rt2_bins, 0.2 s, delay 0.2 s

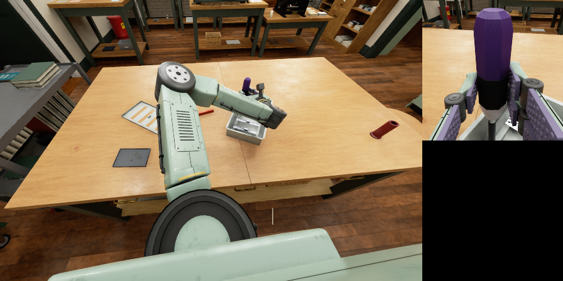R 807 -263 911, 97 11 -23, 11 -99 0, 30. Base. Head -8 54. Camera 229 -10 1337, 58 -8 -81, -14 -99 0

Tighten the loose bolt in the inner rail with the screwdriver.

0 128 128 126 128 128 128 255 128 128 128 128 128
